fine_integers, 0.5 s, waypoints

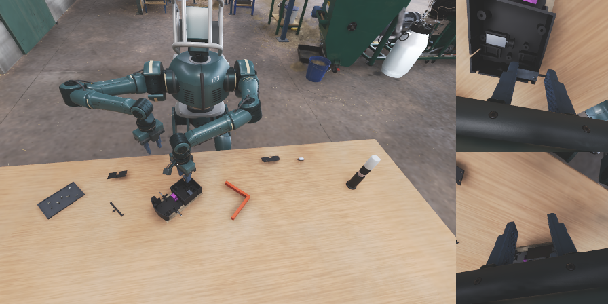R 341 -229 150, 0 1 -100, -63 78 0, 42. L 450 -109 75, -1 0 -100, -80 -61 1, 37. Base. Camera 1002 -57 863, -64 15 -75, 16 99 6
34103,-22926,15035,-10481,29564,64,4194,45034,-10876,7467,28105,-13939,-91,3696,0,0,0

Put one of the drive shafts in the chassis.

33934,-22991,15095,-10537,29593,113,4195,45043,-10782,7299,28104,-13923,-81,3216,1,29,-1
